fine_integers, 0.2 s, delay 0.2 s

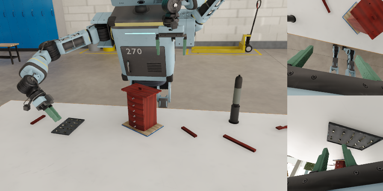R 575 -326 65, 10 64 -76, -90 -26 -34, 35. L 356 190 334, 0 0 -100, 0 -100 0, 110. Base. Camera 1452 287 575, -90 -20 -38, -20 98 -4
57530,-32627,6479,-20597,13745,3829,3516,35566,18964,33439,-31398,-17,-16,11000,0,0,0

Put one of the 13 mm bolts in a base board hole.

58769,-33442,5987,-16822,15748,6416,2205,35573,18965,33440,-31395,-21,-11,11000,-8,-1,0
